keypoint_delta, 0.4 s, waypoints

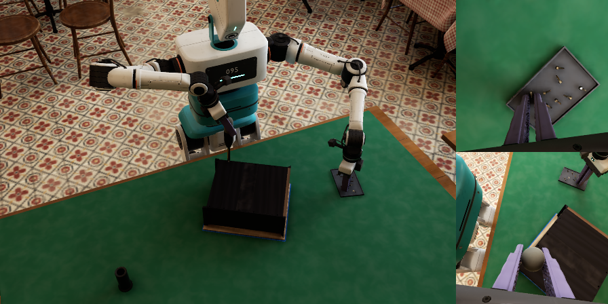R -10 1111 1218, 38 91 15, 37 0 -93, 34. L 446 1384 1168, 3 100 -2, 51 0 86, 9. Base. Camera 2160, -1 71 70, 100 2 0

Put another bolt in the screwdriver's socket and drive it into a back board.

R500502500512500469488500530 L501502500497500495503500506 B500500500
